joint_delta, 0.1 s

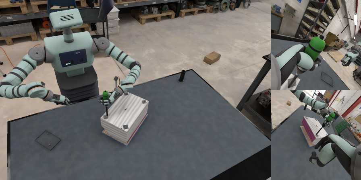R joints 64 59 -34 102 132 -95 16, 469 -149 295, -19 6 -98, 36 93 -1, 4, tips 15 27 90, 15 52 92, 5 36 63. L joints 53 50 -35 95 127 -47 48, 536 57 313, -33 -91 -24, -94 33 6, 0, tips 12 -34 103, 17 -39 103, 4 -37 101. Torso joints 248. Base. Camera 1314 -112 1151, -64 34 -69, 42 90 5

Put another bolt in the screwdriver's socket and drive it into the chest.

R499501501502500501500501t500500500m500500500 L515511500509500501521500t507481492i498519489m500501499 B500500500
